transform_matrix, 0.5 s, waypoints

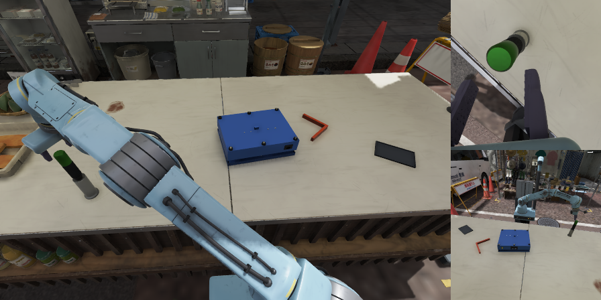R 489 608 242, 18 29 -94, 87 -50 1, 52. Base. Camera 20 180 673, 69 -4 -72, -6 -100 0
matrix: 0.466 0.866 0.180 0.489 0.817 -0.500 0.286 0.608 0.338 0.014 -0.941 0.242; gripper: 0.052
base: 0.000 0.000 0.000

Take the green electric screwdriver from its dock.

matrix: 0.463 0.868 0.181 0.490 0.819 -0.497 0.288 0.608 0.340 0.015 -0.940 0.236; gripper: 0.048
